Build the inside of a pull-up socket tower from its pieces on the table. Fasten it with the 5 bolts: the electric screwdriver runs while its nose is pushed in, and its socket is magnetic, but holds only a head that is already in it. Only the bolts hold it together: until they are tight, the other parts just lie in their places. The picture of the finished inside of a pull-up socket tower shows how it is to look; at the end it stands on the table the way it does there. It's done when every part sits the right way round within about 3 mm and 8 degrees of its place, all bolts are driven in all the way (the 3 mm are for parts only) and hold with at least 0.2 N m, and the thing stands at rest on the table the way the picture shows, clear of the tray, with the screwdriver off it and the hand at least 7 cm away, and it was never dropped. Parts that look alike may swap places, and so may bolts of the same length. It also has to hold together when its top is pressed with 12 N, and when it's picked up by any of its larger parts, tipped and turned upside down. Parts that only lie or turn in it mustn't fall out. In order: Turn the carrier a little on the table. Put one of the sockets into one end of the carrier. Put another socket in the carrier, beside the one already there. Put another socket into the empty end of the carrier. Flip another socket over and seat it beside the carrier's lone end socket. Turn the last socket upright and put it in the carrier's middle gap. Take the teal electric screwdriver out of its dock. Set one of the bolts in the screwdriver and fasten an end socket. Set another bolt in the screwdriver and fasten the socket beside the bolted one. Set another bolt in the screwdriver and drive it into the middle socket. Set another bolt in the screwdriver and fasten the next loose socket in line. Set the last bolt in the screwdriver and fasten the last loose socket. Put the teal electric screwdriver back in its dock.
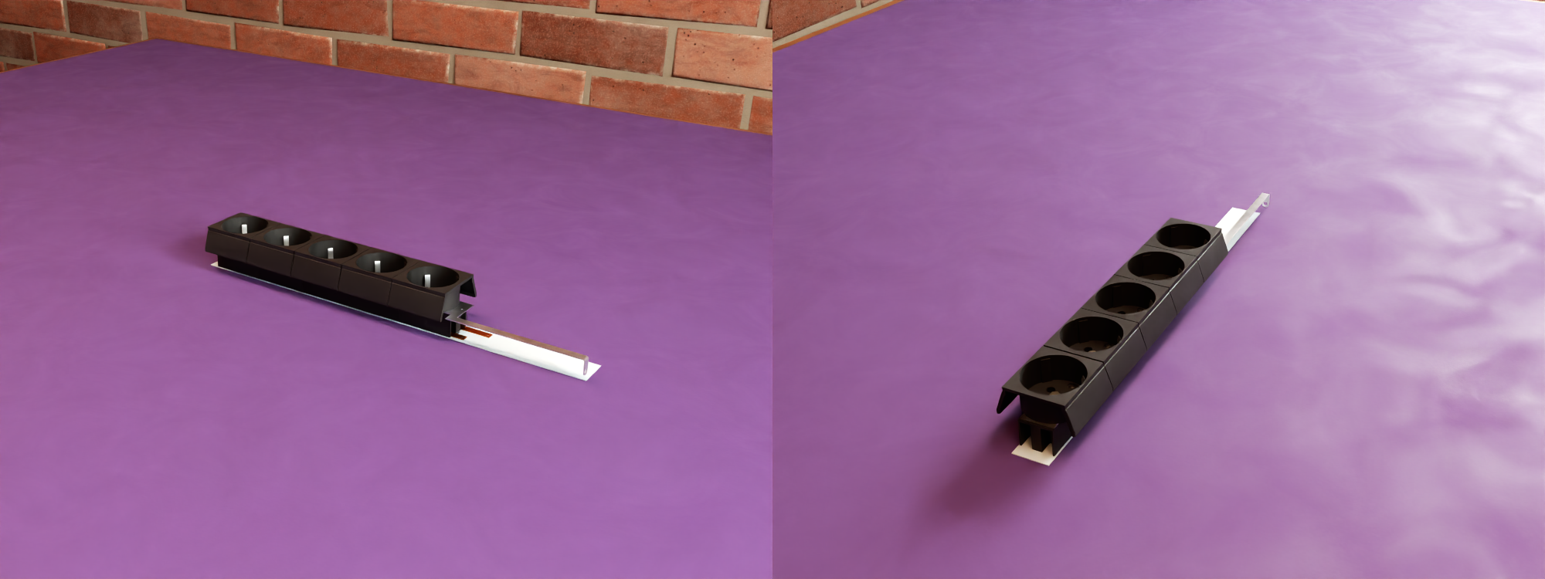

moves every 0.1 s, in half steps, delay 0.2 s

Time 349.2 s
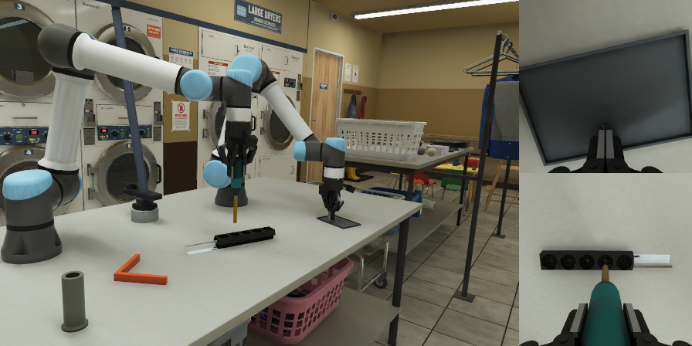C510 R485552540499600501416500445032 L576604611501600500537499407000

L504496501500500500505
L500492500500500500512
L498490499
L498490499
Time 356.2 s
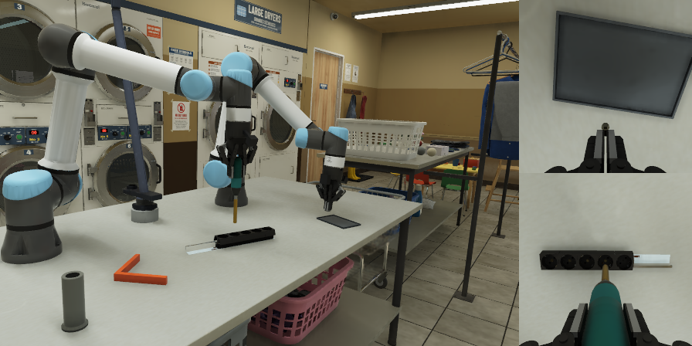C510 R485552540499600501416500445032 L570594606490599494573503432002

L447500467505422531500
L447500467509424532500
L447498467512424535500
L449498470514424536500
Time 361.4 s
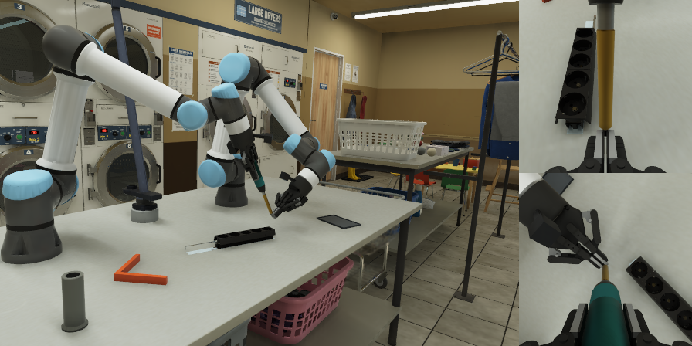C510 R501556563537590523485530406032 L519593574435563458446500584002

L500498500
R500500500
hold
hold
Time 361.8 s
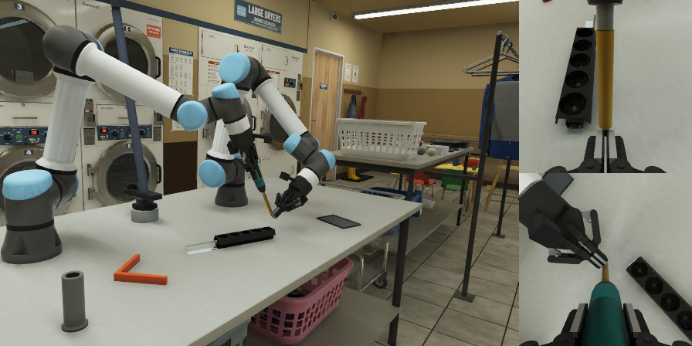C510 R501556563536590523485530406032 L519593574435563458446500584002

hold
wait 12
R502500501506510502500
R502500501516534509500
R502500501525558514500
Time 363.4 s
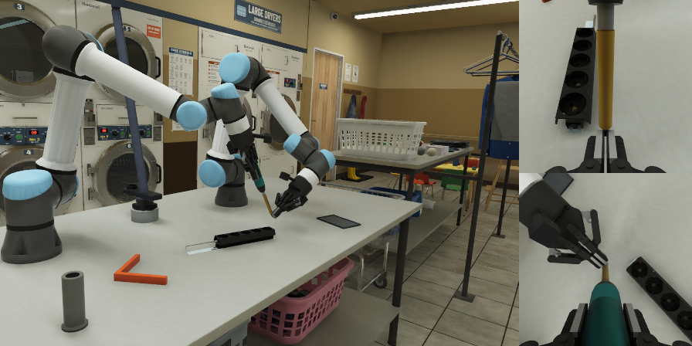C510 R501556563537590523484531406032 L519593574435563458446500584002

R499502502528570517500
R499500502530574518500
R500502500532574518500
R500500500532574518500
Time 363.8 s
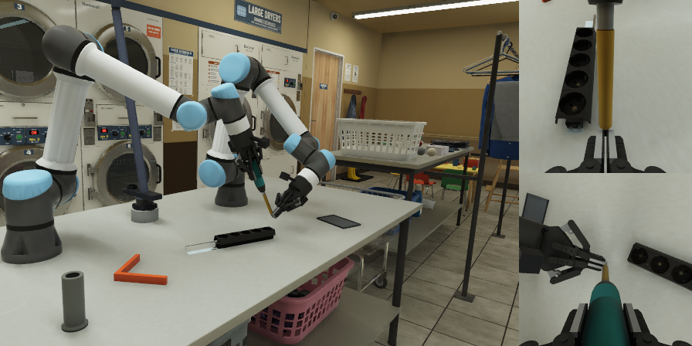C510 R501556563537590523443542429032 L519593575435563458446500584002

R500500500532574518500
R502500501530572518500
R500498500528566517500
R500498500523554513500
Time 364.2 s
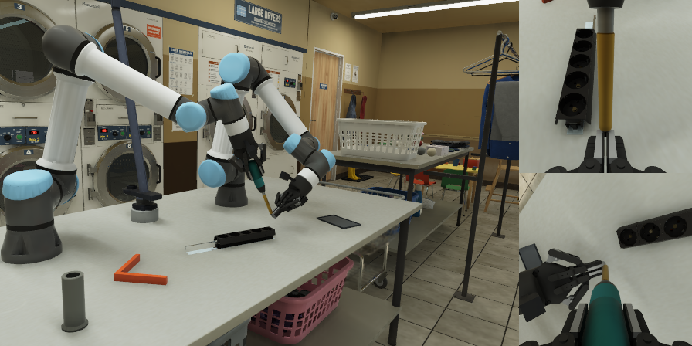C510 R500556563537590524411541483032 L519592574435563458446500584001

R500500500513528506500
hold
R500498500
hold
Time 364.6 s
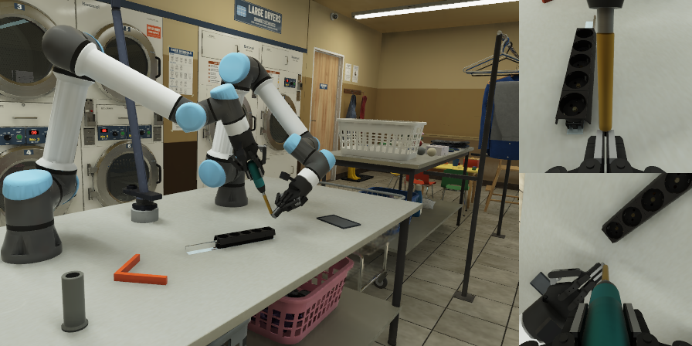C510 R501556563537590524407534516032 L519592575435563458446500584001

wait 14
L498502499500500500524
hold
L500500500
hold
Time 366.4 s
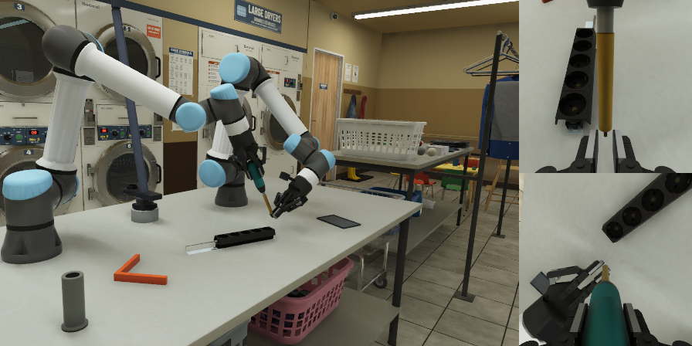C510 R501556563537590524407534516032 L518593574435563458446500584029

L501500498500500500505
R499494498 L494500492
R494490494499498502500 L486500485501500498505
R484486485495492503500 L474500475
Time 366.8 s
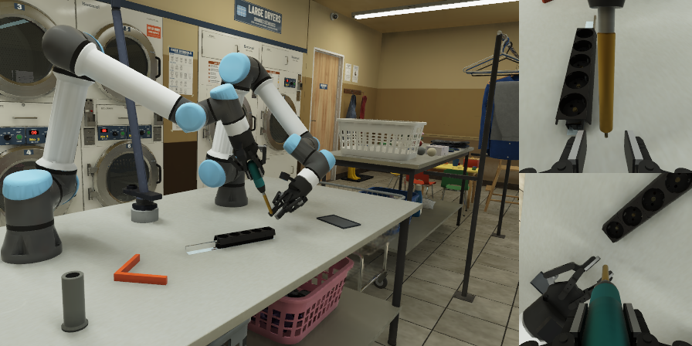C510 R500556563537590524407534516032 L518593574435563458446500584035

R477484472492484506500 L465502464501500496506
R465484456486472512500 L458502458
R458488445480464517500 L457502457501500496505
R454490440478460516500 L457500456501498496500
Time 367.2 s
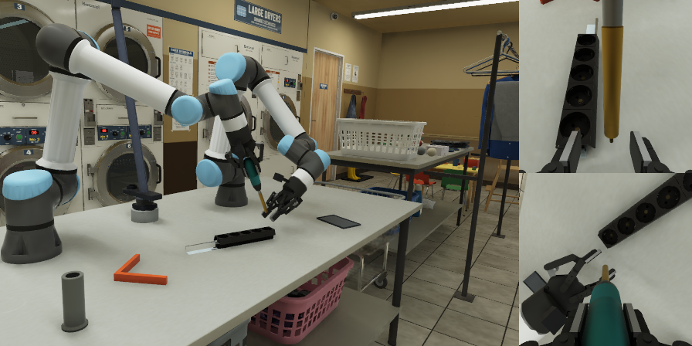C510 R497553558532592523405532506032 L512593568436565459446500584045

R454496440478460518500 L457500456501498496505
R450502443477458520500 L455502457501500496500
R450508445477458520500 L455502457501500496506
R454512452480462517500 L457500457501498496500
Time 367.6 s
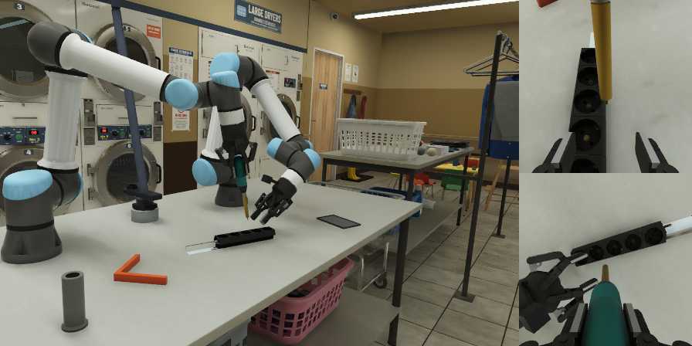C510 R487552546515598514405518473032 L502593558437567460446500584054

R460518461483468514500 L457500456501498496503
R472526475487480509500 L457502456
R485528487492488506500 L459504456501500498500
R495524494 L467512465501500496500
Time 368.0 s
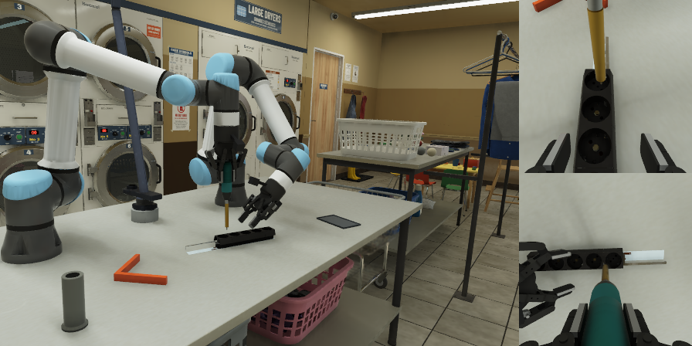C510 R477556536501600503414503448032 L493593548439569461446500584062

R501516498 L475522473501498498497
R500506500 L484530485
L490536493498500499495
L495532496
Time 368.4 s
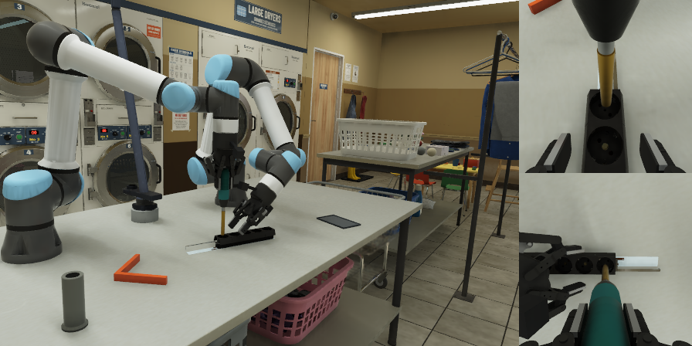C510 R476560535499600501416500445032 L486597541440571462446500584058

L498524499
L500514500
L500506500500498500486
hold
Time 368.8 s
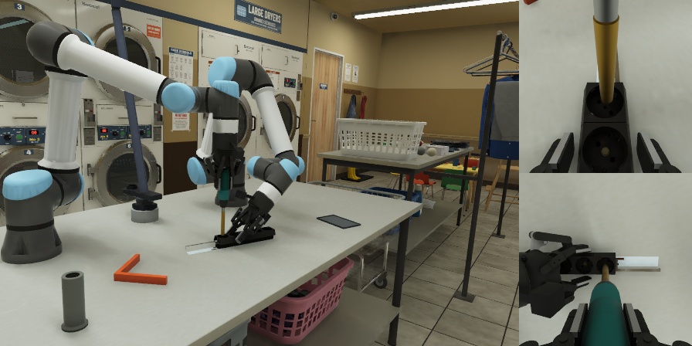C510 R476560535500600501416500445032 L485603540440571462447501584056

hold
hold
L500502500500500500496
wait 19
R500500500
R501504498
R501508498
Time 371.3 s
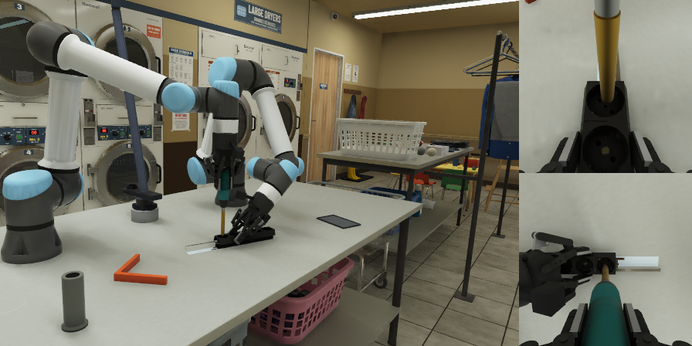C510 R476560535500600501416500446032 L485603540441571461446501584045

R501510498
R501510498
R501510498
R500508500
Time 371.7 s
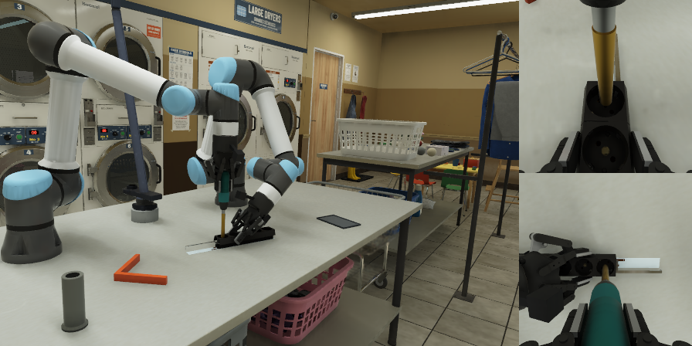C510 R476563535500600501416500446032 L485603540441571461446501584045

R500508500
R502508501
R500498500 L500500500
hold
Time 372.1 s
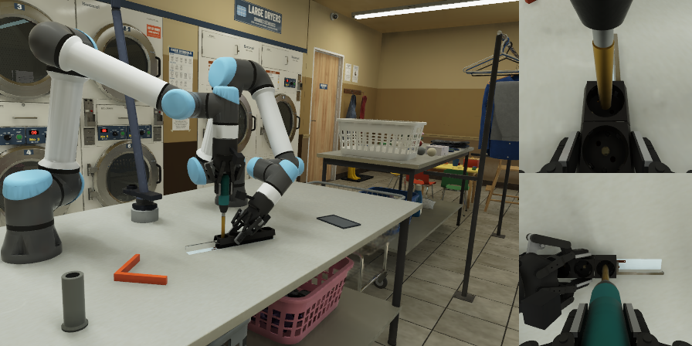C510 R477564535500600501416500445032 L485603540441570461446501584045

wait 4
R500500500
R500504500
R500508500
R500510500
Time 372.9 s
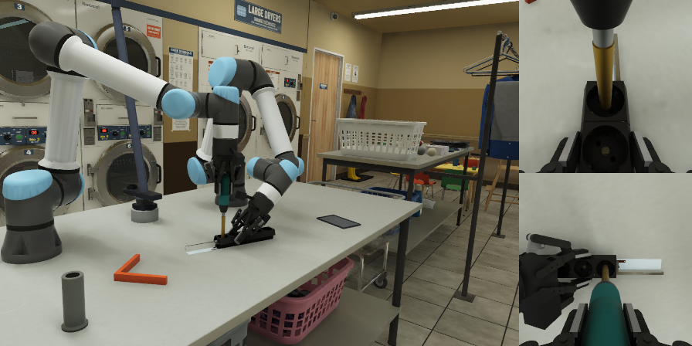C510 R477564535500600501416500446032 L485603540441571461446501584045

hold
R500508500
hold
R498508499
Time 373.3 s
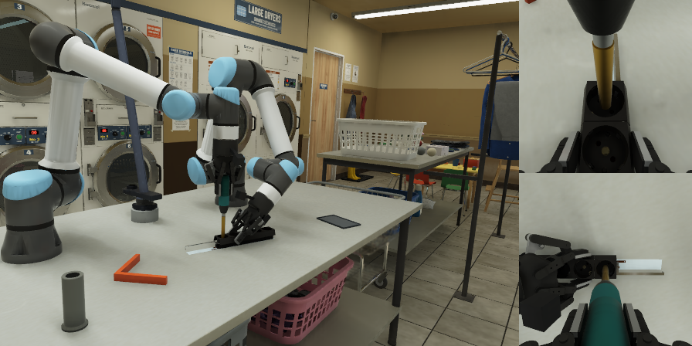C510 R477565535499600501416500445032 L485603540441571461446501584045

R498508499
R500510500
hold
hold
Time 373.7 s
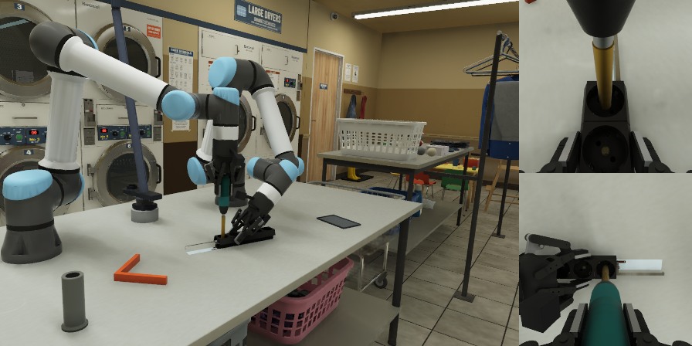C510 R477565535500600501416500445032 L485603540441571461446501584045

hold
R498508499
R498510499
hold
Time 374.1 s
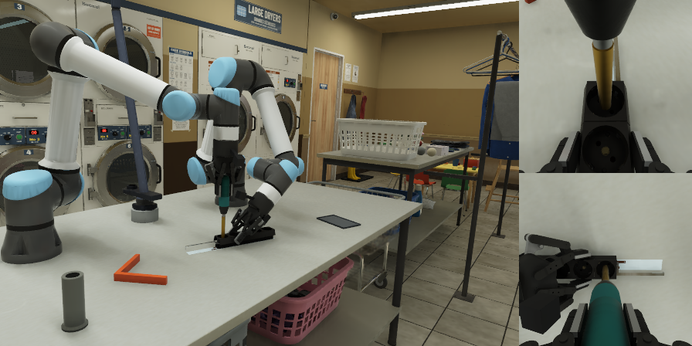C510 R477566535499600501416500445032 L485603540441571461446501584045

hold
hold
hold
R500510500
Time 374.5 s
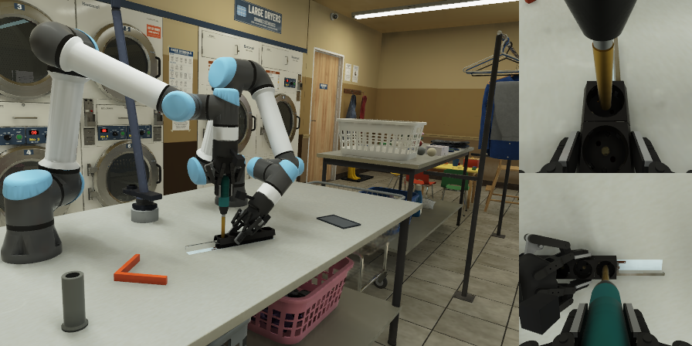C510 R477566535499600501416500445032 L485603540441571461446501584045

hold
hold
hold
hold
